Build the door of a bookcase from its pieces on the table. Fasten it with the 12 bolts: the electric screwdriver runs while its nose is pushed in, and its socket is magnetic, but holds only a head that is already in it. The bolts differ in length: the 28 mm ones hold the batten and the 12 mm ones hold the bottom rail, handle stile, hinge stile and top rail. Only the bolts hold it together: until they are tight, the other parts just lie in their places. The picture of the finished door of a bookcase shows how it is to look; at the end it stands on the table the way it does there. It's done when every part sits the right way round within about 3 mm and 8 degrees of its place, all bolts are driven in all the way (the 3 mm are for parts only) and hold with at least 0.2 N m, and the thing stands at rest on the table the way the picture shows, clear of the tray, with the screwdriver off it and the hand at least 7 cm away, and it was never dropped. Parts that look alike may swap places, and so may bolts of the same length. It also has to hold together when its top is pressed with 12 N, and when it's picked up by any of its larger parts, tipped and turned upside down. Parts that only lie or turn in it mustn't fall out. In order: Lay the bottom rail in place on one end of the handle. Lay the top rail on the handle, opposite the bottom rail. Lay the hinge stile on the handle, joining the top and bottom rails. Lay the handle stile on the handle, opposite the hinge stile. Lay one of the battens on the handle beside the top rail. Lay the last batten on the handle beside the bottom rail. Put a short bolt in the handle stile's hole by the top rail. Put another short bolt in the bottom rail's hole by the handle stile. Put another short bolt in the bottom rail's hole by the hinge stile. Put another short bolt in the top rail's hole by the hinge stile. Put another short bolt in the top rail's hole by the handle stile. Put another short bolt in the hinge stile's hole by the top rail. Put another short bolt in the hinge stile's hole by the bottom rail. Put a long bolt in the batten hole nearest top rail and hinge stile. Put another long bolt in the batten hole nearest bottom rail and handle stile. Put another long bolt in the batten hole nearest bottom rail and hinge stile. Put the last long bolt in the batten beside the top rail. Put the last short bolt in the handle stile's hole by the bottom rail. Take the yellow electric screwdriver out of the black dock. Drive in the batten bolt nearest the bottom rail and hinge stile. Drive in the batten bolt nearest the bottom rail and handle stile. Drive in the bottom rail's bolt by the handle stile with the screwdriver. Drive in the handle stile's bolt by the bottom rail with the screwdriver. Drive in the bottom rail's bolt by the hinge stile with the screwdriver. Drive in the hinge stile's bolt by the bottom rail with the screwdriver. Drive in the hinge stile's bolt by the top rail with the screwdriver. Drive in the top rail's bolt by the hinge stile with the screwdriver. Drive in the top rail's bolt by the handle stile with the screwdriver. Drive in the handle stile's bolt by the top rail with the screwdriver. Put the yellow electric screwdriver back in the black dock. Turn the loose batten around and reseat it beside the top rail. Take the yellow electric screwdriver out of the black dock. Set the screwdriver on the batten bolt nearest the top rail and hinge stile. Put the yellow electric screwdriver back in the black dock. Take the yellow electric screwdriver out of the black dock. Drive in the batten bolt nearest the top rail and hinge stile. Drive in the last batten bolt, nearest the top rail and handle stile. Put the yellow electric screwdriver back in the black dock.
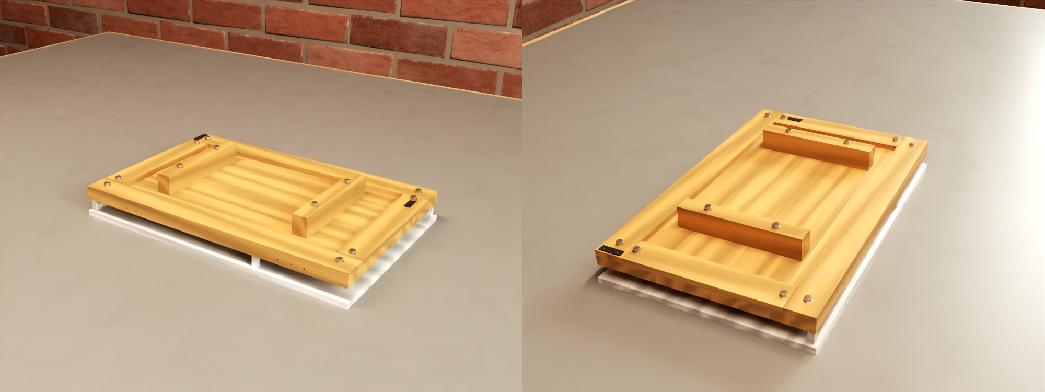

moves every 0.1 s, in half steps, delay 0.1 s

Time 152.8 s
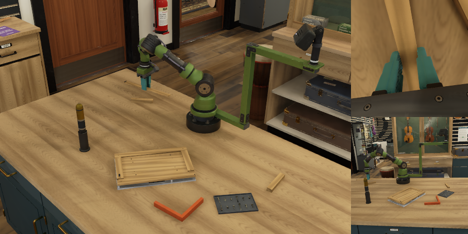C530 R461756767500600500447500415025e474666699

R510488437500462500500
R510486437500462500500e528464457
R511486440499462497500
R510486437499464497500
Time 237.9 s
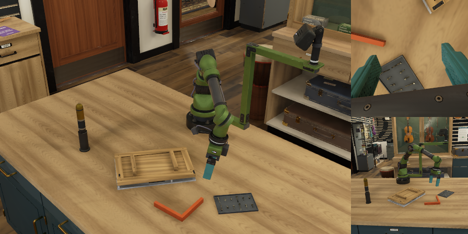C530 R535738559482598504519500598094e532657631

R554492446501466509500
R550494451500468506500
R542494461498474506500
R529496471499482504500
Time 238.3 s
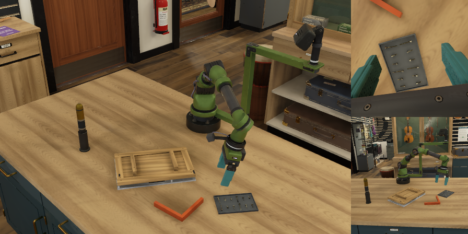C530 R546737548476597499494499600094e540666623

R515498484499490502500
hold
hold
hold
hold
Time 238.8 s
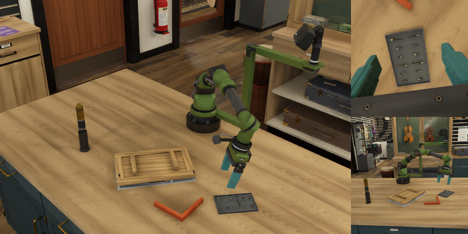C530 R549736545474597497488500599094e543669621

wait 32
R500500500500504500500
R501502498500508500490
R503506499501514498500
R503508497500522496479
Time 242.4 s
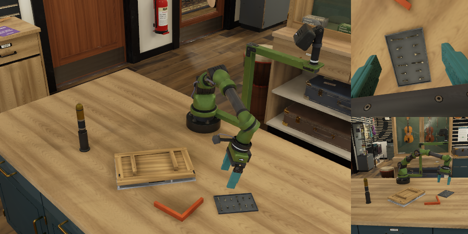C530 R549737545474597498491500600094e543670621

R504508495500530496500
R506510496500534496480
R506512496500536494500
R506512496499538493490
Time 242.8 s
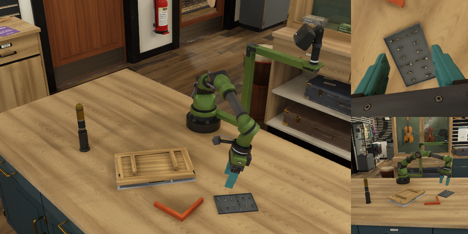C530 R550738545478597503512500599062e544674618

R506510496498538495500
R504510495498536495489
R505512493498536495500
R505512493496538494490
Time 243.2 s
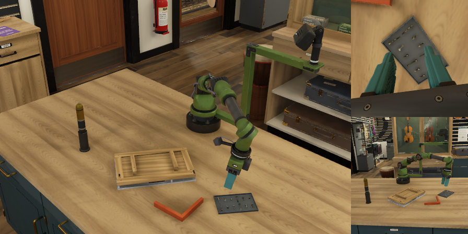C530 R551741544483598507539500592041e545680616

R507512494496538494500
R507510494498538495490
R507512494498536495500
R505512493495536496494
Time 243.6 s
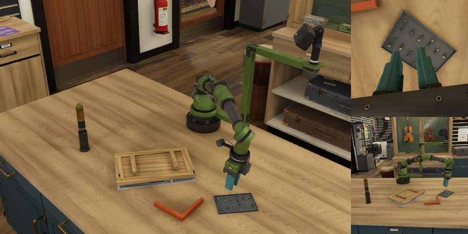C530 R553743542490599509563500577021e545684614

R505512493495538496500
R507510494495538496500
R506510491494536498500
R506510491494536498497
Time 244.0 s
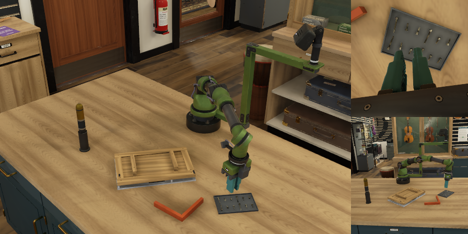C530 R554746541495600508582500557015e544686613

R506512491494538498500
R505510493494538498500
R503512493494536498500
R505512493494536498500
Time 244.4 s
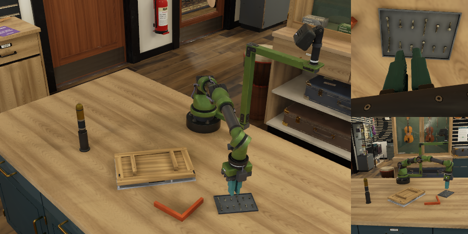C530 R555748539498600505595500532012e543685613

R504516495494532498500
R503520497494524498500
R503524499496516499500
R501522503498510499500
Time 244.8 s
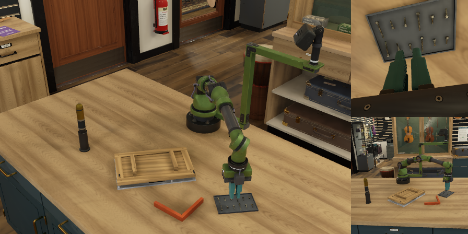C530 R556752538500600501600500509012e543684614

R499516504500504500500
hold
R500502500
hold
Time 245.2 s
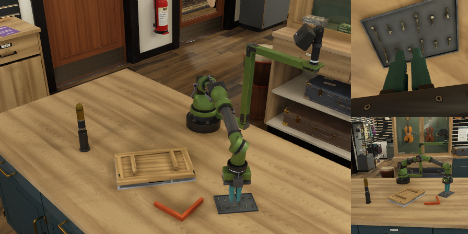C530 R556755539501600500600499505012e542683614

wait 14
R500502500
R499508502500502500500
R500516506
R501526509499504502500
